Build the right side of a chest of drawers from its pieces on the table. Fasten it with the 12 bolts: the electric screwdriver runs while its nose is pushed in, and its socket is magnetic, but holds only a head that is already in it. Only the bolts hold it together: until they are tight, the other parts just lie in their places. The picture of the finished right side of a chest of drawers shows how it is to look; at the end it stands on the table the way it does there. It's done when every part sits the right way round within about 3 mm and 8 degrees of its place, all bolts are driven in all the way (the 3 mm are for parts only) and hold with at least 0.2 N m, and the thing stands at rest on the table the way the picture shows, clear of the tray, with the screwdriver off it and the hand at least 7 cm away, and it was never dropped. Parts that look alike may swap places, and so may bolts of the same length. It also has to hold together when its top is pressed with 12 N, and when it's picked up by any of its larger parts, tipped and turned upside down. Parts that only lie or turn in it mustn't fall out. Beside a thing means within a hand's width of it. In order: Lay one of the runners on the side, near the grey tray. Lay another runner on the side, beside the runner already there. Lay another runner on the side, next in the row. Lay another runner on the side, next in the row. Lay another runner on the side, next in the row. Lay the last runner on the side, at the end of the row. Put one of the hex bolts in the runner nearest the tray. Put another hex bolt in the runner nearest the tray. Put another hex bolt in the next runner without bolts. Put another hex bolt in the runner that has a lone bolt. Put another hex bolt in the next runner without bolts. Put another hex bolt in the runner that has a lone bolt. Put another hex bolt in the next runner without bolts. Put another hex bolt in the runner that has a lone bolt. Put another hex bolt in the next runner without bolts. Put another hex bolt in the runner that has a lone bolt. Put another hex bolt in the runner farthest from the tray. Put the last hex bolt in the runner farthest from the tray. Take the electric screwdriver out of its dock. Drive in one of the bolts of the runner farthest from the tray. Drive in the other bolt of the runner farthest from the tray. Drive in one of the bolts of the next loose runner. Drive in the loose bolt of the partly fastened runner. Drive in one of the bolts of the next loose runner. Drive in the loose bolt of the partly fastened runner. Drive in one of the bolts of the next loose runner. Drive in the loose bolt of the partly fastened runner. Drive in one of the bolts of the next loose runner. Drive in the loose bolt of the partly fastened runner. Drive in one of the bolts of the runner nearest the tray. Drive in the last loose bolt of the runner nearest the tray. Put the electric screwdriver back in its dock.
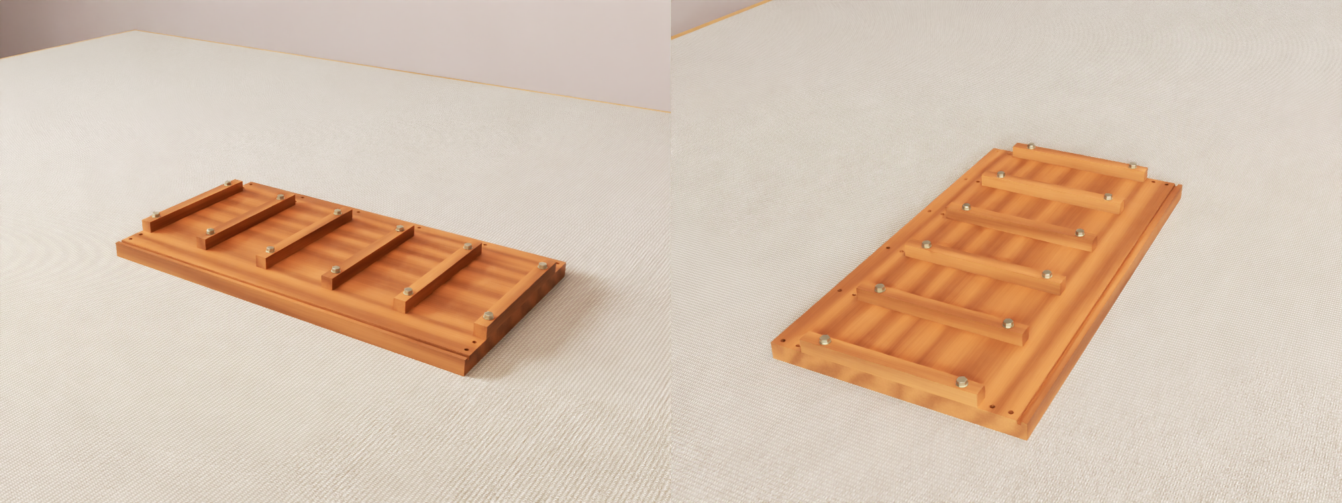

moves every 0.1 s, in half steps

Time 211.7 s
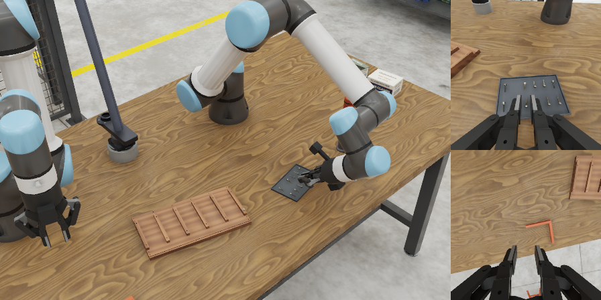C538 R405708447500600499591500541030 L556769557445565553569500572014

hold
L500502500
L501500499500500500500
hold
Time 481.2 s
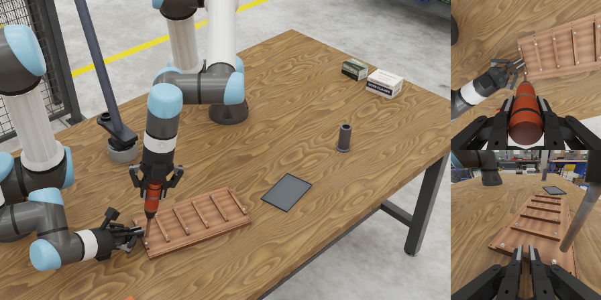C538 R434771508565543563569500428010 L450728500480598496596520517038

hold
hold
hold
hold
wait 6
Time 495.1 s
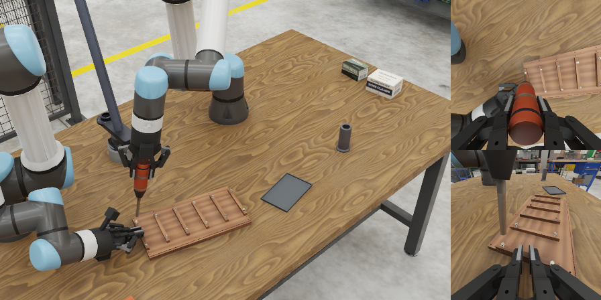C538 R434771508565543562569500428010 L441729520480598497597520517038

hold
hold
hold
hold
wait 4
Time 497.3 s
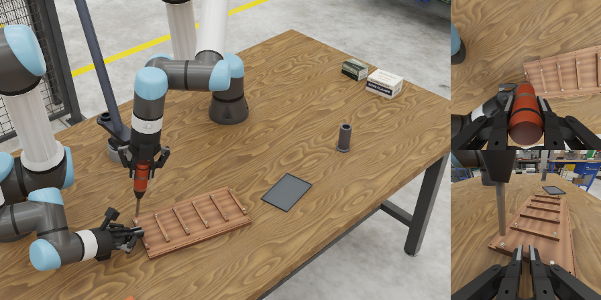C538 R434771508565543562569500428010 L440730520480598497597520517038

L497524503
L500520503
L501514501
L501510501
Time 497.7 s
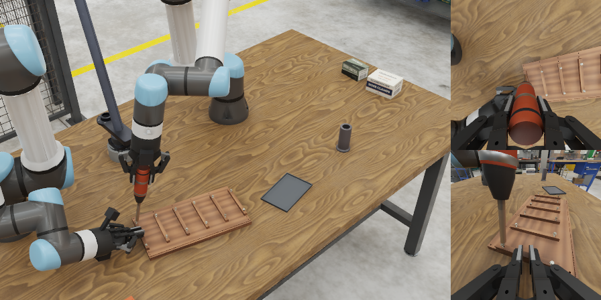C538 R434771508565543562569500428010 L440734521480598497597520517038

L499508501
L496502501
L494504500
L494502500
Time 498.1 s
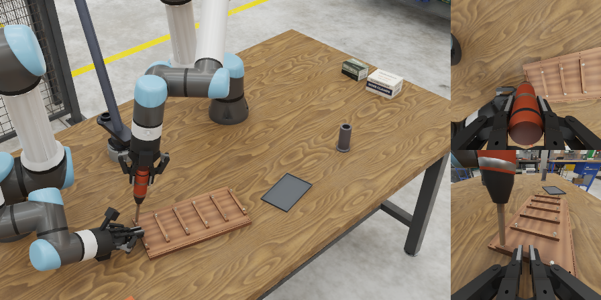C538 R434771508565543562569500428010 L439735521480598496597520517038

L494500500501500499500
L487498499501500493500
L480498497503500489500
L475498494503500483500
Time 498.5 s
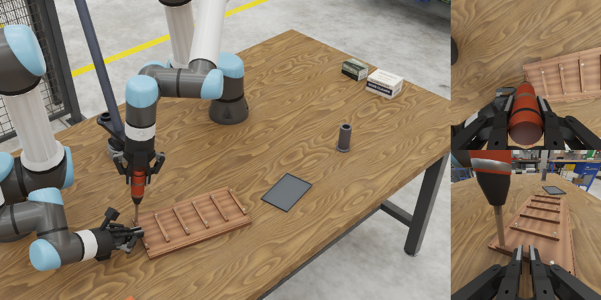C538 R434771508565543562569500428010 L437735521486599498598514517038

L473498496504500482500
L476502496503500483500
L479504496503500486500
L489508497501500493500
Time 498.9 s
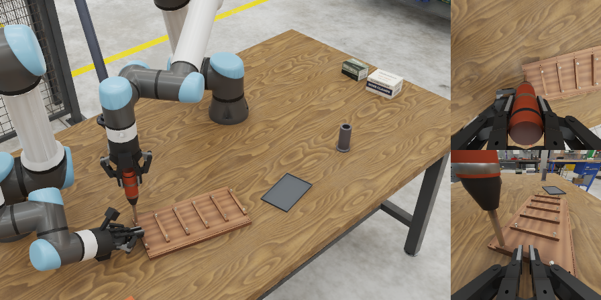C538 R434771508565543562569500428010 L432735520500600500599500517038

L497510500
hold
L501508499500500500500
hold
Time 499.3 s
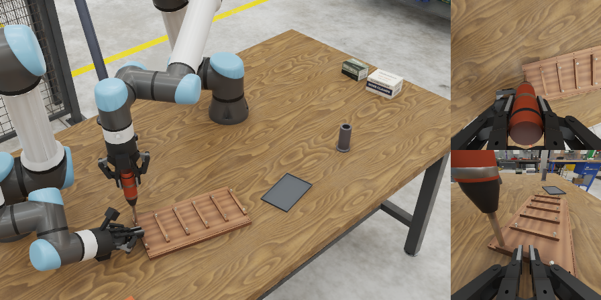C538 R434771508565543562569500428010 L431735519501600501598499517038

L500508500
L500508500
L500510500
hold
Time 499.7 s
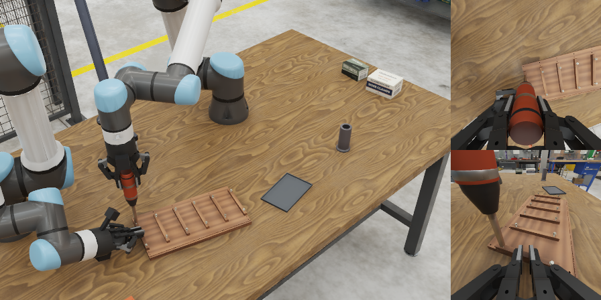C538 R434771508565543562569500428010 L431736519501600501598499517038

L500508500
L499508501
hold
L500508500
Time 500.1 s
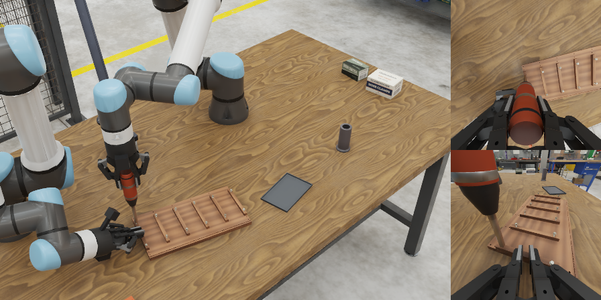C538 R434771508565543562569500428010 L431736520502600500598498517038

L501510499
hold
hold
L501510501
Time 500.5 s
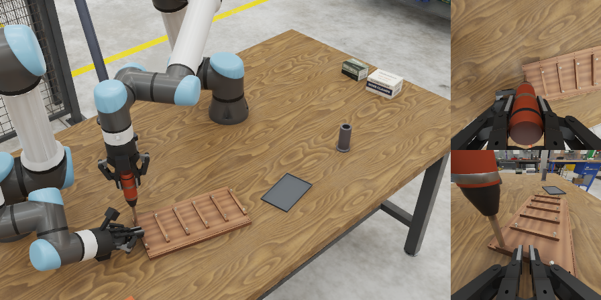C538 R434771508565543562569500428010 L431736519501600501598498517038

hold
L500510500
L500512500
hold
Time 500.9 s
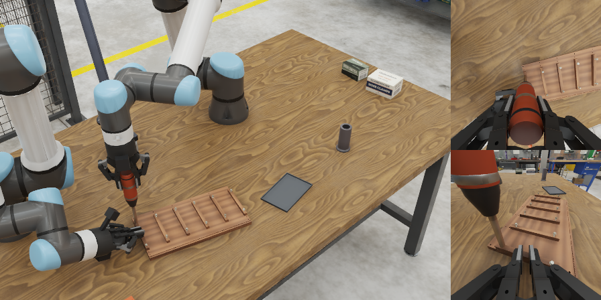C538 R434771508565543562569500428010 L431736519501600501598498517038

hold
L500512503
L500514503
hold
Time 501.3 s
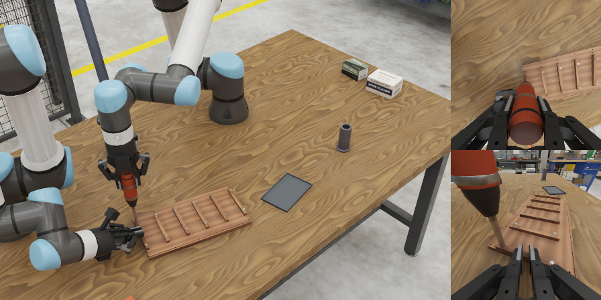C538 R434771508565543562569500428010 L431737520501600500598499517038

hold
hold
hold
hold
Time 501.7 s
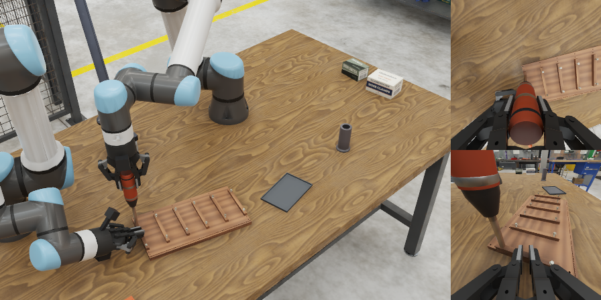C538 R434771508565543562569500428010 L431737520501600500598499517038

hold
hold
hold
hold
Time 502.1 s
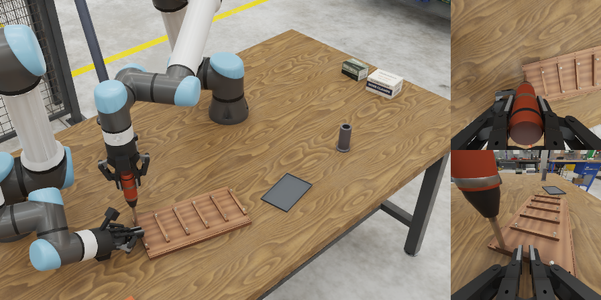C538 R434771508565543562569500428010 L431737520501600500598499517038

hold
hold
hold
hold
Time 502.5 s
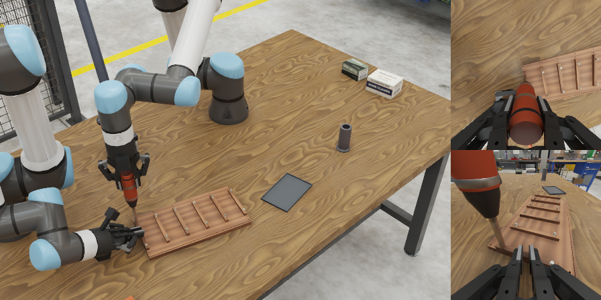C538 R434771508565543562569500428010 L431737520501600500598499517038

hold
hold
hold
hold
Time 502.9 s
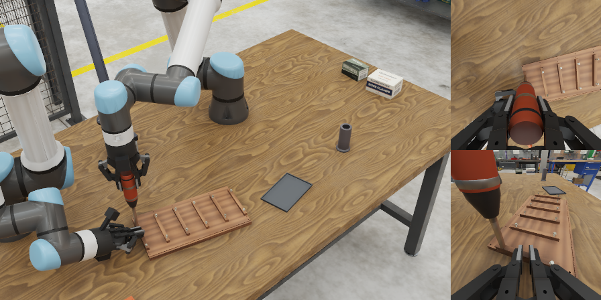C538 R434771508565543562569500428010 L431737520501600500598499518038

hold
hold
hold
hold
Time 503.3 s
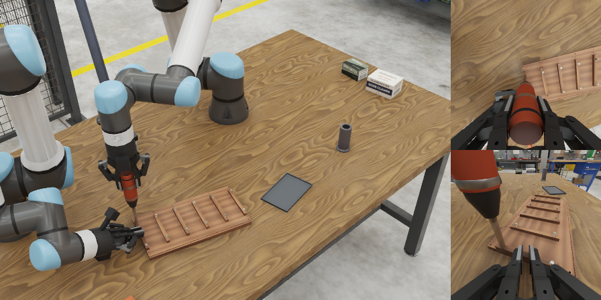C538 R434771508565543562569500428010 L431737520501600500598499517038

hold
hold
hold
hold
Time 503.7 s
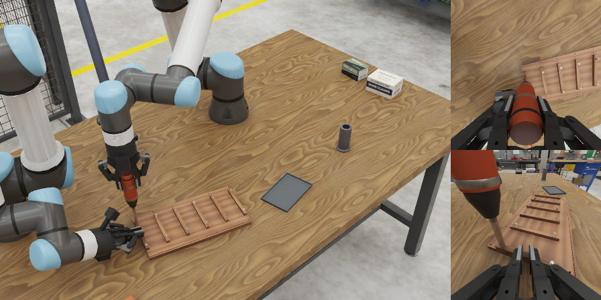C538 R434771508565543562569500428010 L431737520501600500598499517038

hold
hold
hold
hold
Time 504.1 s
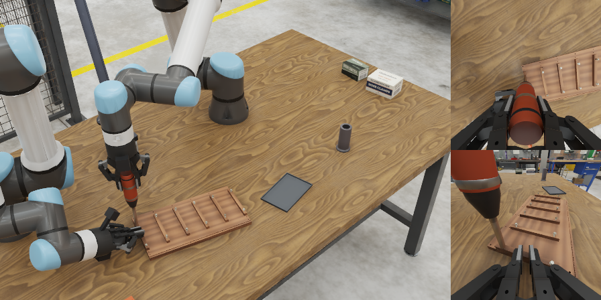C538 R434771508565543562569500428010 L431737520501600500598499517038

hold
hold
hold
hold
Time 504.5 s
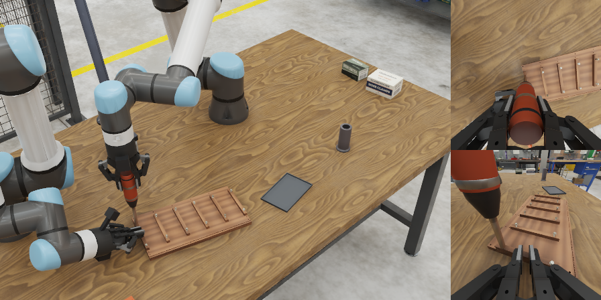C538 R434771508565543562569500428010 L431737520501600500598499517038

hold
hold
hold
hold
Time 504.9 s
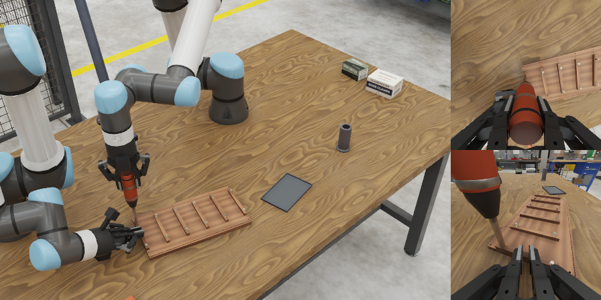C538 R434771508565543562569500428010 L431737520501600500598499517038

hold
hold
hold
hold
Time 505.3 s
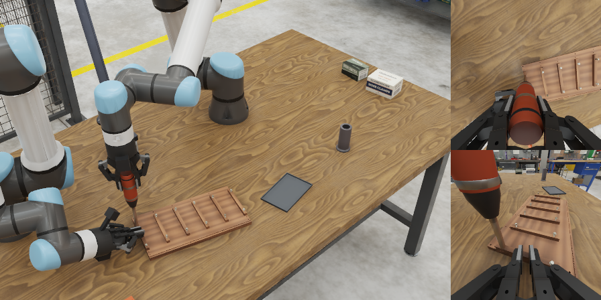C538 R434771508565543562569500428010 L431737520501600500598499517038

hold
hold
hold
hold
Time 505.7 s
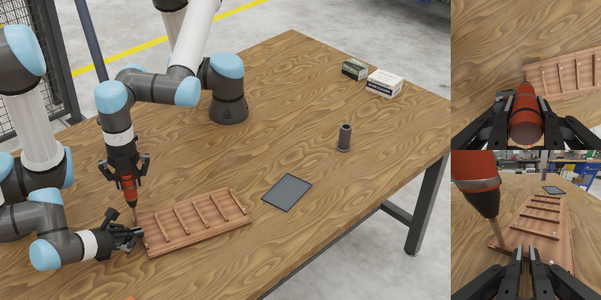C538 R434771508565543562569500428010 L431737520501600500598499517038

hold
hold
hold
hold
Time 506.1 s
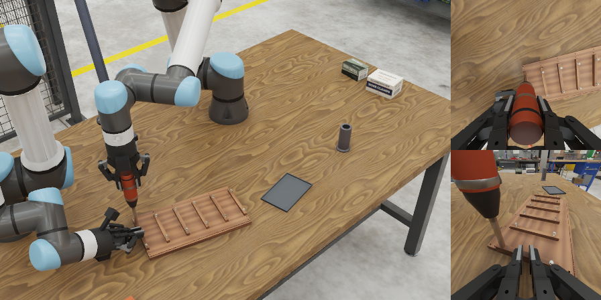C538 R434771508565543562569500428010 L431737520501600500598499517038

hold
hold
hold
hold
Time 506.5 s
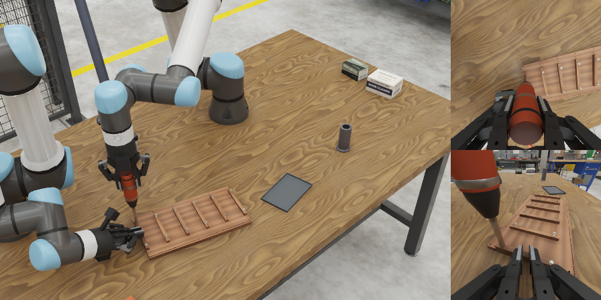C538 R434771508565543562569500428010 L431737520501600500598499517038

hold
hold
hold
hold
hold
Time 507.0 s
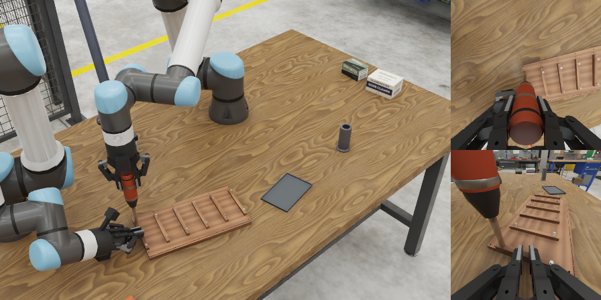C538 R434771508565543562569500428010 L431737520501600500598499517038

hold
hold
hold
hold
hold
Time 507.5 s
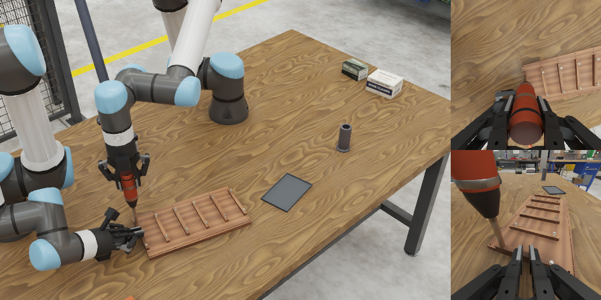C538 R434771508565543562569500428010 L431737520501600500598499517038

hold
hold
hold
hold
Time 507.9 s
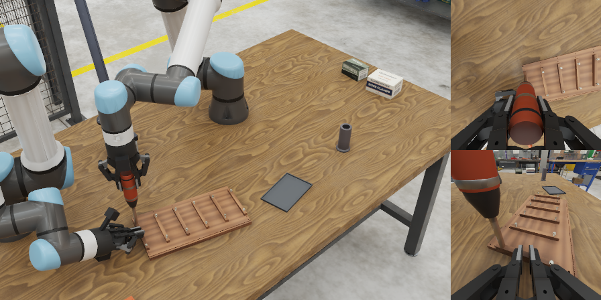C538 R434771508565543562569500428010 L431737520501600500598499517038

hold
hold
L500502500
L501492501
L501478501501500499500
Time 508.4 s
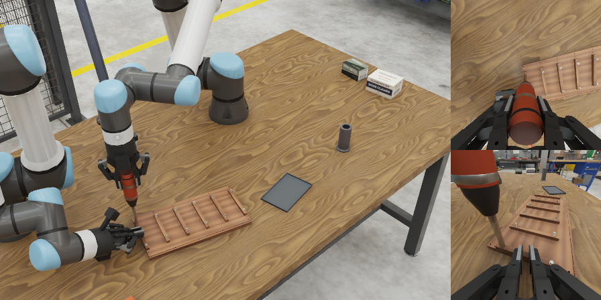C538 R434771508565543562569500428010 L431736520501600500598499517038

L504462504501500496500
R500500506 L508458509503500486500
R504490507 L517472511504500476500
R521488513 L520484514504500473500
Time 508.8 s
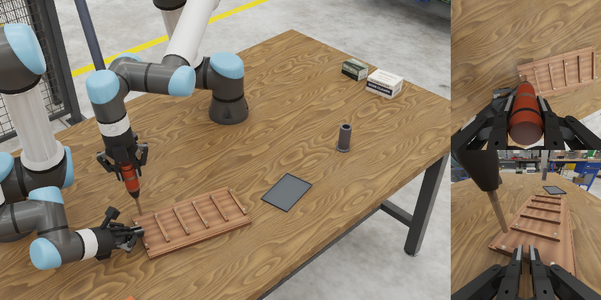C538 R434771509565544562569500428010 L433730521511599502598489517038

R544494519 L517488511504500479500
R555498524 L508492506503500489500
R554498526 L504496501501500496500
R538500519
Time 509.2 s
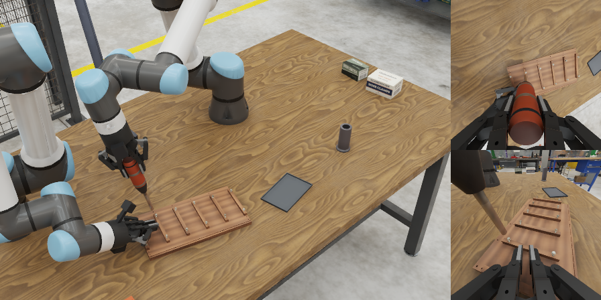C538 R445770513564544563570501428010 L435728523521598504596479517038

R517508509 L500498500
R507512501
R503512500
R500508500
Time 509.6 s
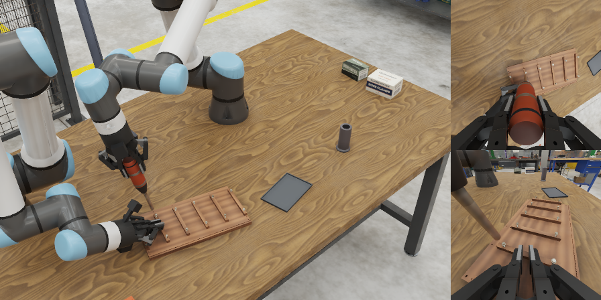C538 R448771514565544562569500428009 L435728523521598504596478517038

hold
hold
hold
hold
